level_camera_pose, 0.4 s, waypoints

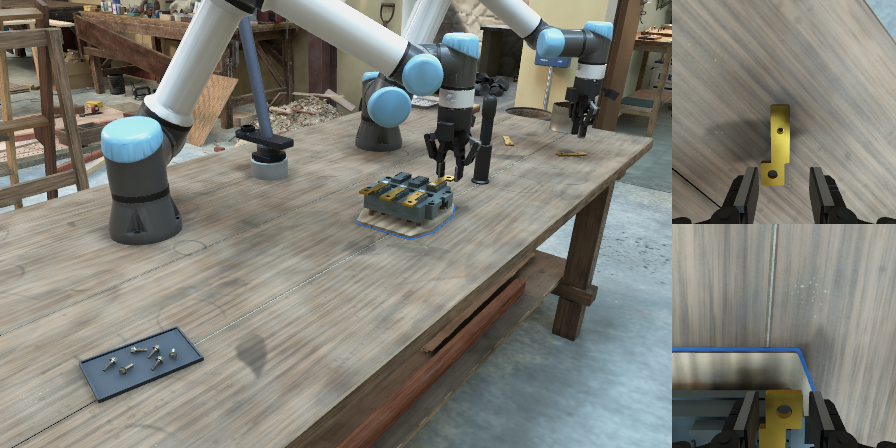R 266 425 1217, 1 100 0, 81 -1 -58, 34. L 726 433 1618, -1 100 -1, 11 -1 -99, 34. Camera 520, 0 42 91, 100 -1 0
R567606554501600500581499442034 L682608655499600499511499401034

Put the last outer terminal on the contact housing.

R566603554502600500581499442034 L682619655
